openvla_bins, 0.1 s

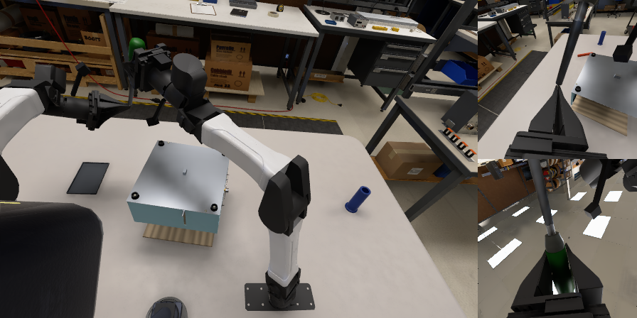R -268 -232 587, -72 -68 13, -59 50 -64, 29. L -331 -155 692, 78 5 62, 27 87 -41, 1. Camera 1497, 12 -70 -71

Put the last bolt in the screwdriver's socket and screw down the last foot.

129 128 128 120 136 141 65 128 128 128 128 129 128 0
